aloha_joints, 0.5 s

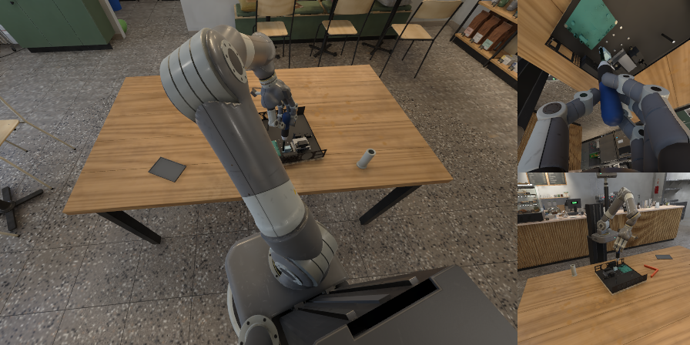R joints -31 37 -58 98 -13 79 8, 534 -194 216, -23 -31 -92, 55 -82 14, 25, tips 0 -16 174, 30 5 173, 0 32 180, -30 8 175. Torso joints 685. Base. Head -22 57. Camera 6 131 781, 51 -20 -84, -37 -93 0
[-0.535, 0.639, -1.007, 1.709, -0.235, 1.377, 0.148, 0.16, 0.000, -0.016, 0.174, 0.030, 0.005, 0.173, 0.000, 0.032, 0.180, -0.030, 0.008, 0.175, 0.685, 0.000, 0.000, 0.000, -0.383, 0.993]

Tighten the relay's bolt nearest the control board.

[-0.536, 0.638, -1.008, 1.710, -0.236, 1.376, 0.150, 0.07, 0.000, 0.002, 0.166, 0.030, 0.005, 0.173, 0.000, -0.003, 0.168, -0.030, 0.010, 0.176, 0.685, 0.000, 0.000, 0.000, -0.382, 0.994]
